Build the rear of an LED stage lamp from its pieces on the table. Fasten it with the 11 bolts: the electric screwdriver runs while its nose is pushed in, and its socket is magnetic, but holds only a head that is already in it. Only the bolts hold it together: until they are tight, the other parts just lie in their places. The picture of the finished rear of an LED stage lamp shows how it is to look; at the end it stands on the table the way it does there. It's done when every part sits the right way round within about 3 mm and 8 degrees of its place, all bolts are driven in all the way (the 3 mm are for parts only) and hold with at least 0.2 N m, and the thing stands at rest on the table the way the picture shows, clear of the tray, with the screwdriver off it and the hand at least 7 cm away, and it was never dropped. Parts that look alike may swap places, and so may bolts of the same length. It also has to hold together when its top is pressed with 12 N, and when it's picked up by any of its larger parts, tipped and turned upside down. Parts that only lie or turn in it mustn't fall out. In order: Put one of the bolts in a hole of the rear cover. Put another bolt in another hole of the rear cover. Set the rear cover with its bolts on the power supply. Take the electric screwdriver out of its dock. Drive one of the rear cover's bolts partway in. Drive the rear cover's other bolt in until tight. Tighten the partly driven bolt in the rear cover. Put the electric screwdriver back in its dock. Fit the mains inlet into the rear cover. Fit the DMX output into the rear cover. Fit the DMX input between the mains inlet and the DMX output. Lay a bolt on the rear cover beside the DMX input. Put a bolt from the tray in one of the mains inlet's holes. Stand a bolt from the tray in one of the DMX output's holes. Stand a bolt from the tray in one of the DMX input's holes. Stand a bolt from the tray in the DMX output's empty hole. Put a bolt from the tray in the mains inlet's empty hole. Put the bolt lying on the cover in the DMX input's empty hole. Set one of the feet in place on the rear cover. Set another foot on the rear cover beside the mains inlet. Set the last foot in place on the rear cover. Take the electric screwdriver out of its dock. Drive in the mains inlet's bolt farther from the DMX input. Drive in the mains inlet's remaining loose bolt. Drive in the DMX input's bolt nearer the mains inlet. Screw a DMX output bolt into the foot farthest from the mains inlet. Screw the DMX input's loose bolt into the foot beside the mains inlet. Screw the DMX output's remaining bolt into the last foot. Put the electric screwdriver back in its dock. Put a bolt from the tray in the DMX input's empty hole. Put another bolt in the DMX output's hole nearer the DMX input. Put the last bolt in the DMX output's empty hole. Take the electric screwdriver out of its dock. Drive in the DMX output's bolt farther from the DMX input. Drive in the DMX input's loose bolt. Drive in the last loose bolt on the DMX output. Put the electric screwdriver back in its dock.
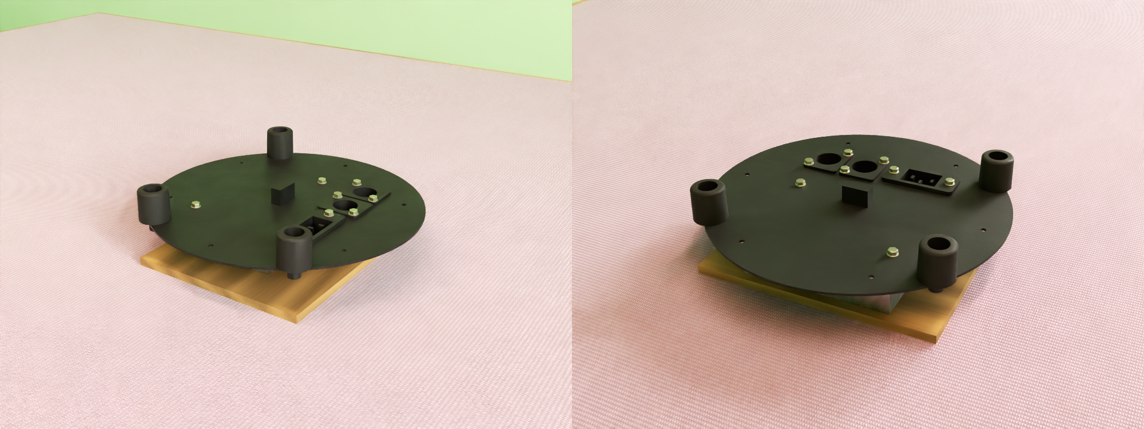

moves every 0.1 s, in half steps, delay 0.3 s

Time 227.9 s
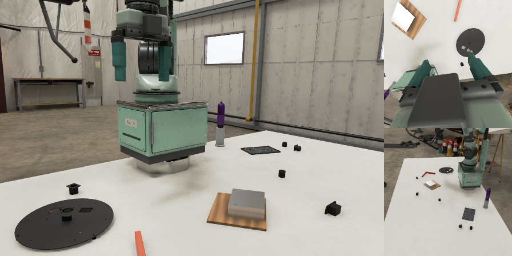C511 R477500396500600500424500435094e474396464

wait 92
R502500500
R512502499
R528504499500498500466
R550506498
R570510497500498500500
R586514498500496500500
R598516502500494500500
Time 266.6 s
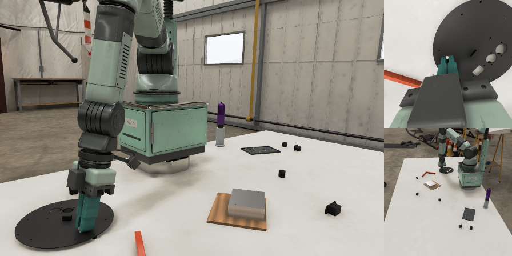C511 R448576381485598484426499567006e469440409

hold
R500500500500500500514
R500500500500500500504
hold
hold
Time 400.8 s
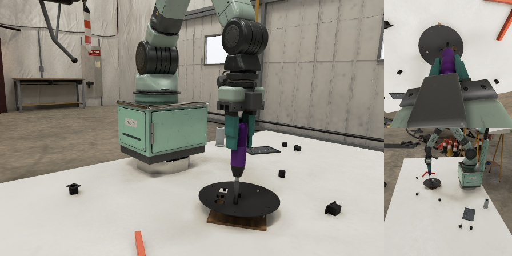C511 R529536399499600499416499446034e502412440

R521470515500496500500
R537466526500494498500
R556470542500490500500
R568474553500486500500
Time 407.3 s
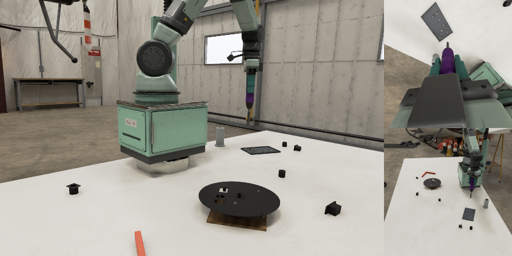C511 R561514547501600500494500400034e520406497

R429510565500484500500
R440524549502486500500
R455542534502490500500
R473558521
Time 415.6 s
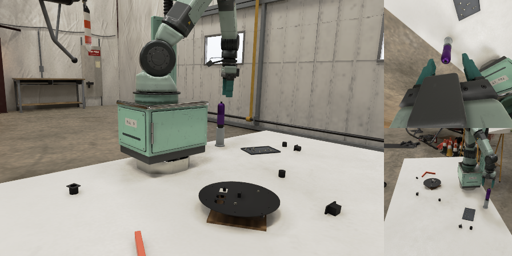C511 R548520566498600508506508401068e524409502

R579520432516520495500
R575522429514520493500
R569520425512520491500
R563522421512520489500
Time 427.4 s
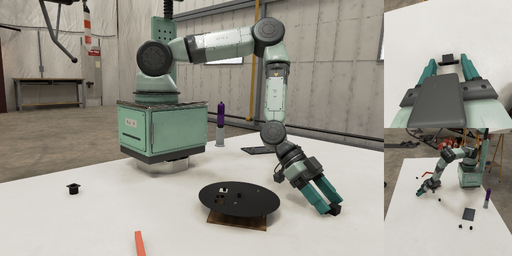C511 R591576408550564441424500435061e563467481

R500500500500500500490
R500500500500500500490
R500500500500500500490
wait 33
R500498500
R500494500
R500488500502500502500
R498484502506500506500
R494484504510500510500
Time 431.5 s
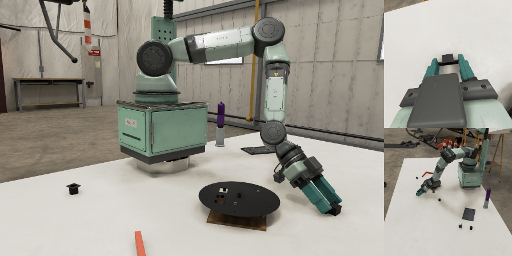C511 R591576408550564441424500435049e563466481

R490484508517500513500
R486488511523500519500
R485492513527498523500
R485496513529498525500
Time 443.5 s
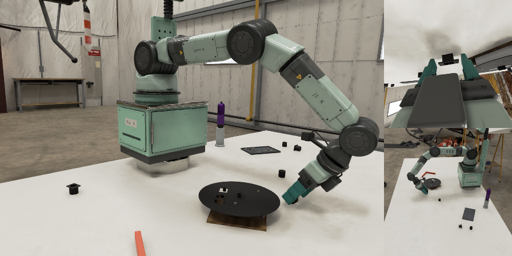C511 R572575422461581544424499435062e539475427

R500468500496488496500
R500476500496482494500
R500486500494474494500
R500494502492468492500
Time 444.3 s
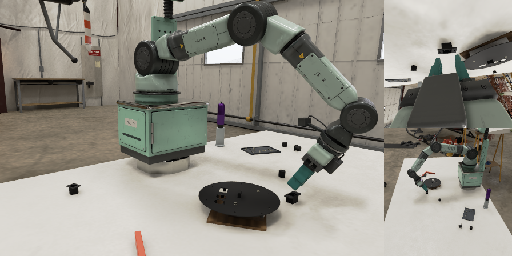C511 R572567423458586530441499420034e540461431

R500500500495466488500
R500500500495464486500
R500498500495464486500
R500498500497466486500
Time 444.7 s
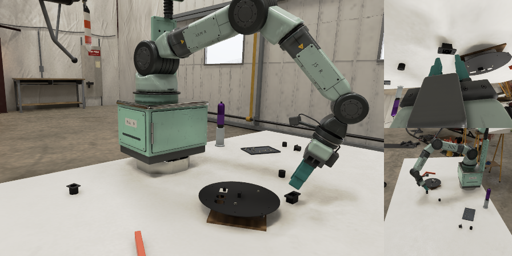C511 R572567423461591515463499407034e540455434

R500500500499466486500
R500500500499466486500
R500500500499466486500
R500498500499466486500
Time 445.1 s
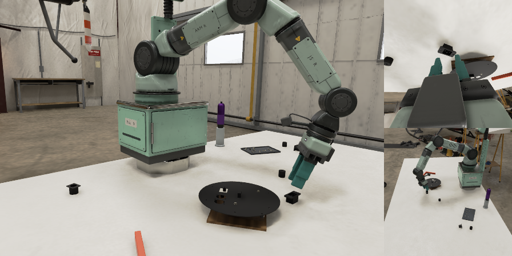C511 R572566422469595502492500400034e538449436

R498500500501464486500
R500500500503464486500
R500500500503466486500
R500500500503466488500
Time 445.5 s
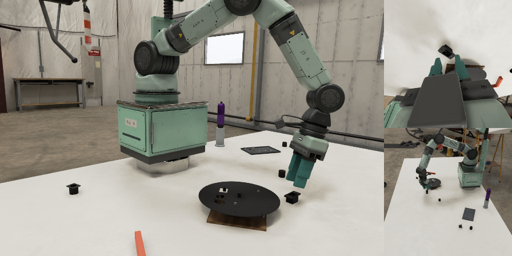C511 R572566423478597496515499401034e535444436

R500500502505466488500
R498500500507468488500
R500502500507468488500
R500504500506470490500
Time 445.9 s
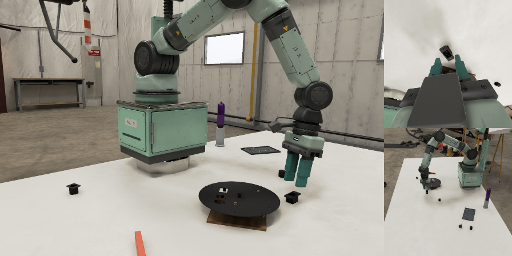C511 R572566423489599495540499408034e531441433

R500506502506476492500
R498508500504484494500
R498510500502492498500
R500508500502496500500
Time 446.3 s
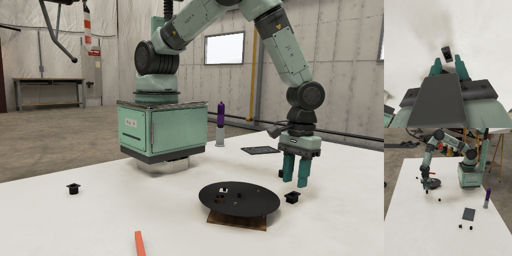C511 R572567423499600499561500421034e526441428

hold
hold
hold
hold
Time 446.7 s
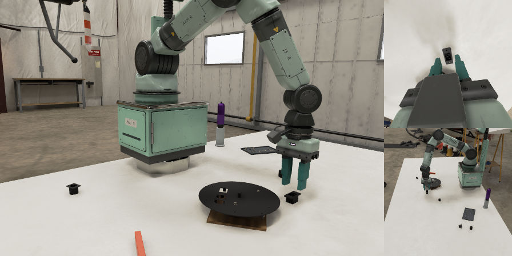C511 R572569423500600500565500424034e526443427

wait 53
R500504500
R500510500
R498516500498500500500e504510496
R498520500
R498522500
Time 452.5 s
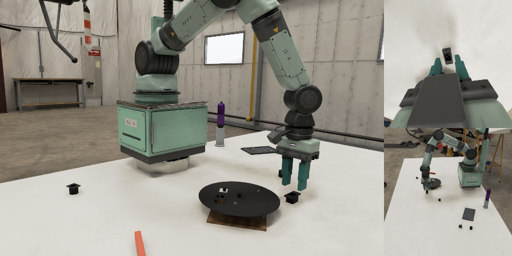C511 R572569423500600500565500424034e526443427

R500520500500502498500
R500514500
R500510500500500500500
R500504500
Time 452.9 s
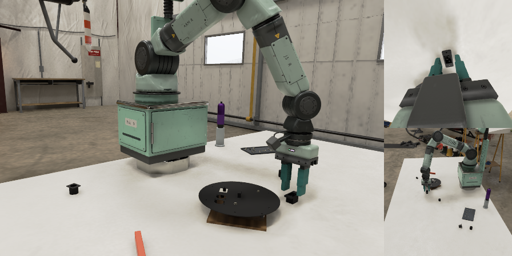C511 R571573423500600499564499424034e527446426

hold
hold
hold
hold
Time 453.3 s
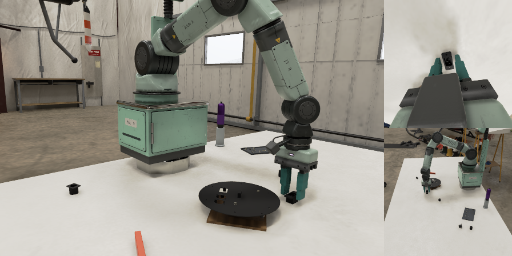C511 R571575423500600499564499423034e528447426

hold
R500500500500500500466
hold
hold
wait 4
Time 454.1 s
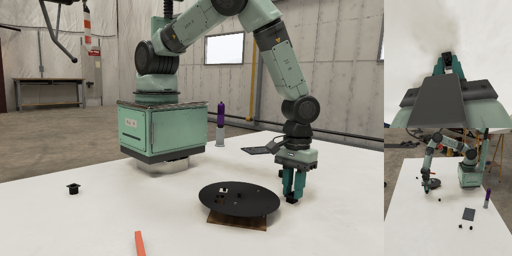C511 R571575423500600499564499423021e528447426

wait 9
R500496500
R500492500
R498484500500504500500
R494476500500510500500
R490470500500516500500
R486466499500524500500
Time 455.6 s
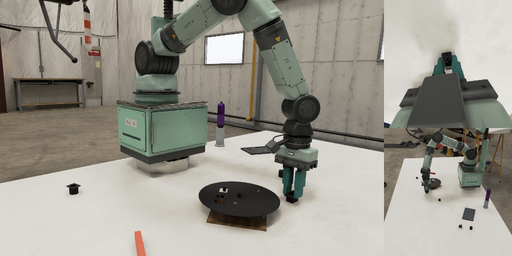C511 R571574423500600499564499423021e527446426

R480470499500530500500
R476472497500534500500
R476476497502536500500
R476478499502536500500
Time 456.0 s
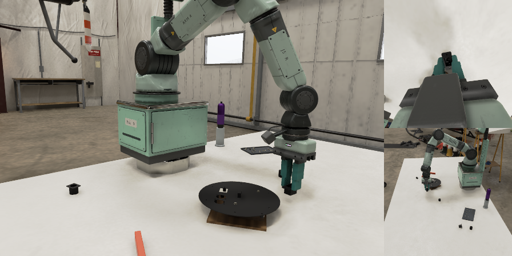C511 R568567423500600499549499413021e525439429

R476482499500538502500
R476482497500538502500
R476482497500538500500
R476482497500538500500
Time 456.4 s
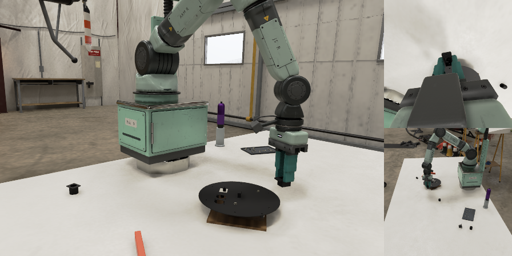C511 R564562422500600499527499404021e522433431

R476484499500536500500
R476488499500536500500
R476488499500536500500
R476488499500538500500
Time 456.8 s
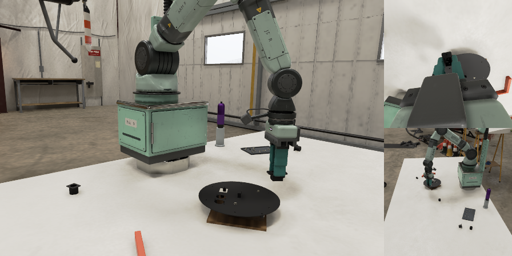C511 R559558422500600499499499400021e520428434

R476488497500538500500
R476490499502536502500
R476492499502536500500
R478494497500536500500
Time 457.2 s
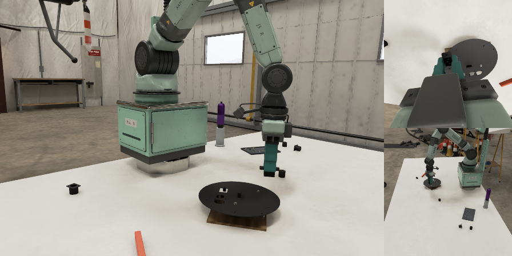C511 R553556421500600499471499404021e518424436

R476494497500536500500
R476494497500538500500
R476496497500538500500
R478498499500536500500
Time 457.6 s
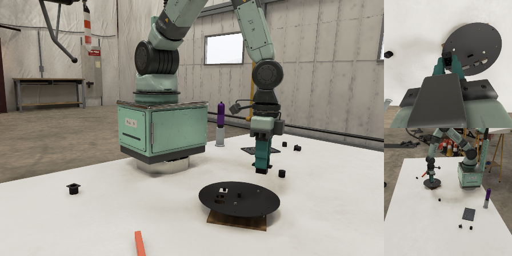C511 R547554421500600500444500417021e516422438

R476498499500536502500
R476500499500536502500
R476500497500538500500
R476500497500538500500
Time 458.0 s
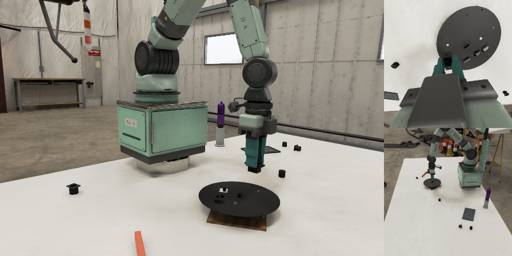C511 R543553421500600500425500434021e515420439

R476502499500538500500
R478504499500536500500
R476506499500536500500
R474506497500538500500
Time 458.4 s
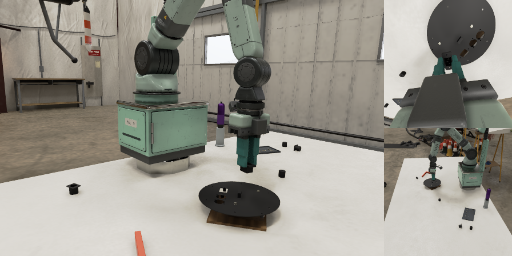C511 R538553420499600500410499457021e515419440

R476508499500538500500
R476508499500536500500
R476512499500536502500
R478514497500536502500
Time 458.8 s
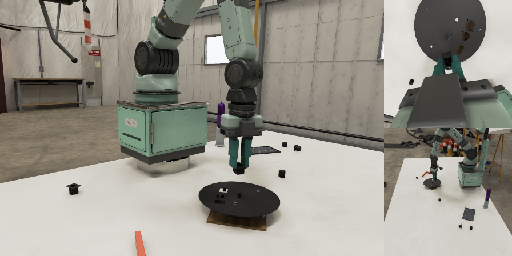C511 R533555420500600500401500484021e514419440

R480518499498534500500
R482522499498528500500
R486522499500520500500
R492520498500514500500
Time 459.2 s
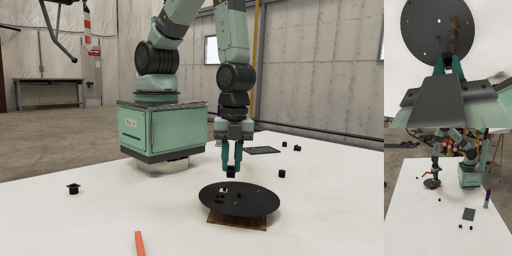C511 R528557419499600500401499511021e515421438

R496516500
R498512500
hold
hold
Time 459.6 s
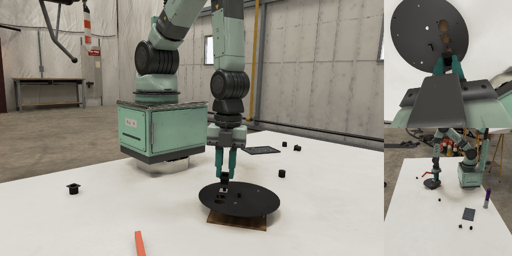C511 R525562419499600500403499525021e516424435

hold
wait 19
R500502500502502498500
R498506498504502498500
R498508498
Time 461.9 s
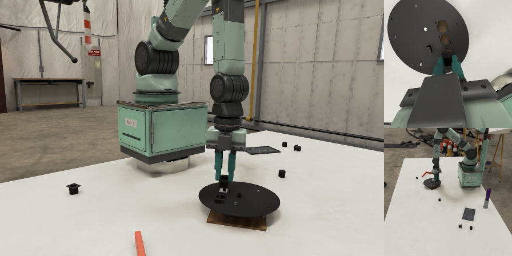C511 R525563419499600500403499525021e516425434

R500508498
R500508500
R500506500
R500506500
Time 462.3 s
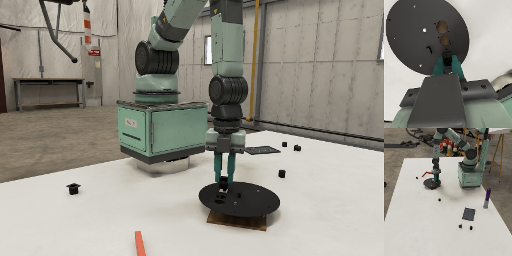C511 R525564419500600501403500526021e515426432

R500508500
R500508500
R500500500
hold
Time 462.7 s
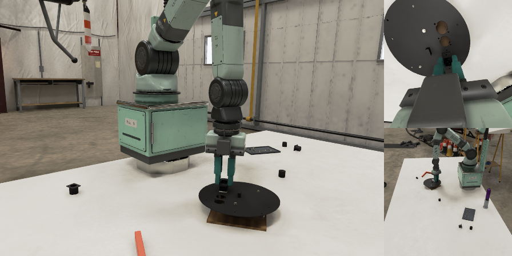C511 R525566419500600501403500526021e515427431

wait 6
R500502500
R500504500
R500506500
hold
hold
R500504500
hold
R498506500
R500506502
hold
R502504502
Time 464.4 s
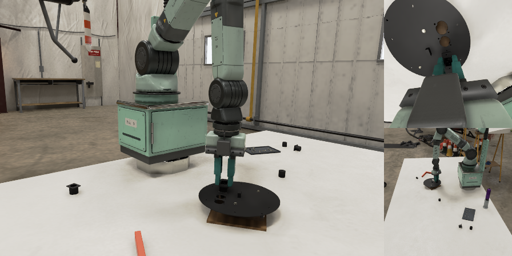C511 R525566419500600501403500526021e515427431

R502504500
R502506498
R500506498
hold
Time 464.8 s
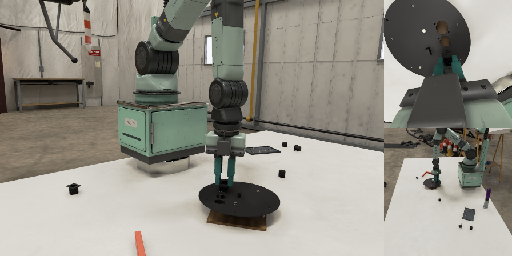C511 R525566419500600501403500526021e516427431

R496506498
R496504498
R494504500
R494506502
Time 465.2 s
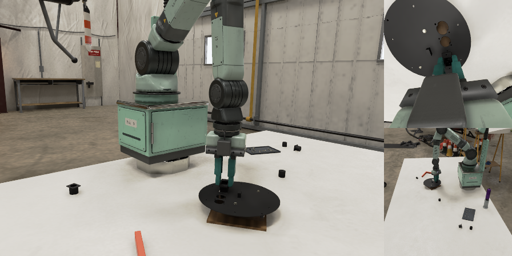C511 R525566419500600501403500526021e515427431

R496506504
R498504502
R498502500
R498504498
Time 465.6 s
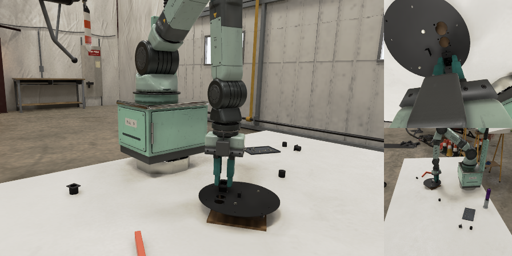C511 R524567419501600501403500526021e515428430

R498506498500500500500
R500506500
R500504500500500500500
R500504500
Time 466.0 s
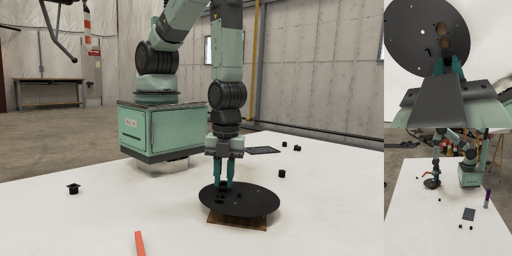C511 R524567419501600501403500525021e515428430

R500506500500500498500
R502506500
R502506500
R500506500
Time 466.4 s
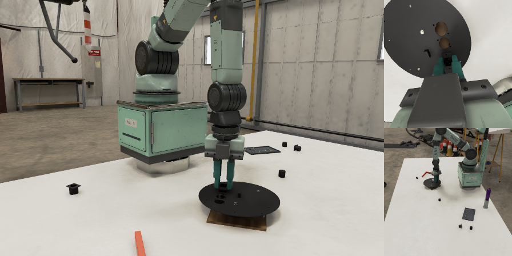C511 R524568419501600501403501525021e515429429

R500506500
R500506500
R500506500
R500506498
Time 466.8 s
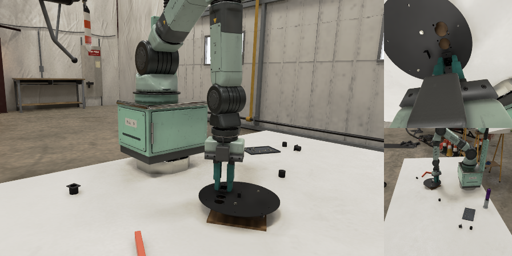C511 R524570419501600501403501525021e515430428

R500508498
R500508500500498500500
hold
R500506500500500500500
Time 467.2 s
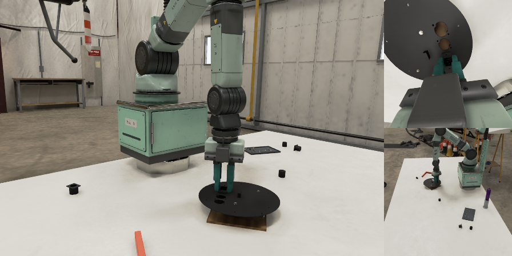C511 R525570419501600501403501525021e515431428

R500506500500500502500
hold
R500500500500500500500
hold
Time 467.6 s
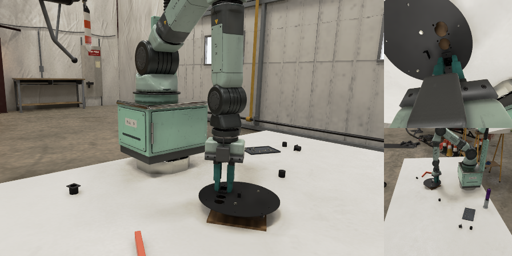C511 R524570419500600501403500525021e516431429

hold
hold
hold
hold
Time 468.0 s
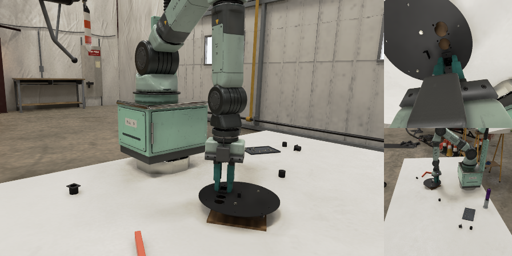C511 R524570419500600501403500525021e516431429

hold
R500500500500500500515
R500500500500500500507
hold
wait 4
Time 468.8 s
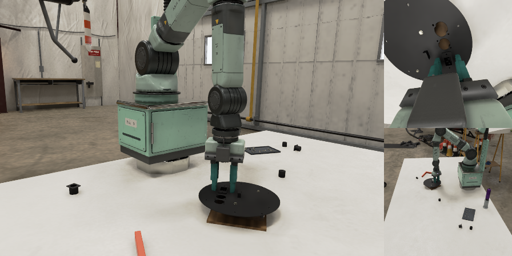C511 R524570419500600501403500525036e516431429

hold
hold
hold
hold
